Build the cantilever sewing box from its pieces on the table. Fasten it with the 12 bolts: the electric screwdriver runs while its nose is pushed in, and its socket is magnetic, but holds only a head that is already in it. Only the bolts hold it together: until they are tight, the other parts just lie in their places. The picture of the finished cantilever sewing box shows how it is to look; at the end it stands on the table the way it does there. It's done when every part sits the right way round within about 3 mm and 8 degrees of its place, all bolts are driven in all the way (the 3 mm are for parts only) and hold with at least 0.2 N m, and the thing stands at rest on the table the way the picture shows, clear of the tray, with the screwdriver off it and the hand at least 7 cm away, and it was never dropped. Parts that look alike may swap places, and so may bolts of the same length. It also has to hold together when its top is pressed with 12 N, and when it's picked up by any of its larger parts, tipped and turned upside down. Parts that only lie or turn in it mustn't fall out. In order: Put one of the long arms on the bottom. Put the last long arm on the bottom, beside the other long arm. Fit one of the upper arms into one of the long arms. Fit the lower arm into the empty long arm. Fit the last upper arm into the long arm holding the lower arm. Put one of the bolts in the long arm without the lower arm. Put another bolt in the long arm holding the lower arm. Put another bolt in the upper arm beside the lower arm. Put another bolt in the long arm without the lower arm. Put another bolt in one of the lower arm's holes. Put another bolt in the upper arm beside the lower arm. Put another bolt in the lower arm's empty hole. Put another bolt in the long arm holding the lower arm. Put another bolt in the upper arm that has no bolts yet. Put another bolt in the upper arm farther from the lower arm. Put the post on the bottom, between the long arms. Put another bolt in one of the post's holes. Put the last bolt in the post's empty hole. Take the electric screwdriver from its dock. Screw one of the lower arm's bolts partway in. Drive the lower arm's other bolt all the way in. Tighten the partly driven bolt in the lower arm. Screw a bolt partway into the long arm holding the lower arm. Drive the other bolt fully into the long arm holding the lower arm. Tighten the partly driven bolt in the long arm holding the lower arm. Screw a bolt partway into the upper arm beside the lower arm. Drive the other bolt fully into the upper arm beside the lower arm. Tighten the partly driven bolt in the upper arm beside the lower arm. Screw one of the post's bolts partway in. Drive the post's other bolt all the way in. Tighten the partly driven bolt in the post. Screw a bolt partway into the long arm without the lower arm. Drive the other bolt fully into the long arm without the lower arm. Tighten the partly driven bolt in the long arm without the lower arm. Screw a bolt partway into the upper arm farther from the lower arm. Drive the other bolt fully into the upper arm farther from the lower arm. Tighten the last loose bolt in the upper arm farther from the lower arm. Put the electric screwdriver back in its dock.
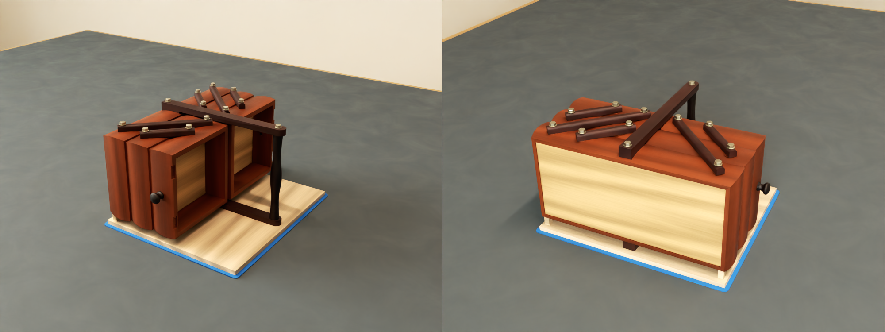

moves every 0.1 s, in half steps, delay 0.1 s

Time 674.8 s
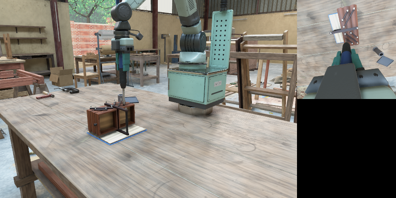C515 R473529487499600499429500570031e533422517

hold
R500496500
hold
hold
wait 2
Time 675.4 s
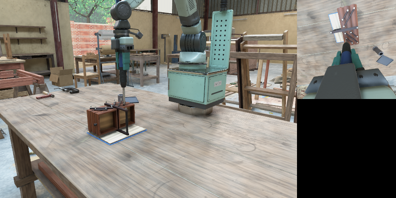C515 R473528487500600500429500570031e533422517

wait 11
R499494502
R499486504
R499482513
R500488527
R501494537
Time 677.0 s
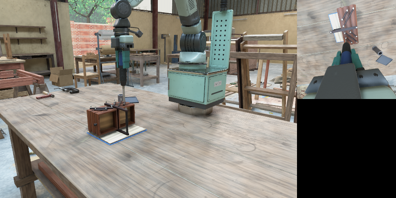C515 R473526488500600500429500570031e533421518

R501498537
R500498533
R500500527
R500504516
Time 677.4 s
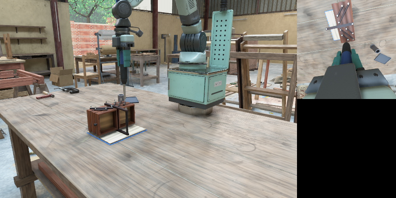C515 R473525495500600499429500570031e534419522

R500506508
R500506502
R500506500
hold
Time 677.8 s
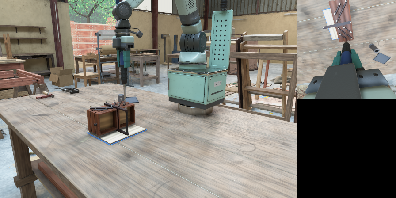C515 R473526498500600500429500570031e534419523

hold
hold
hold
hold
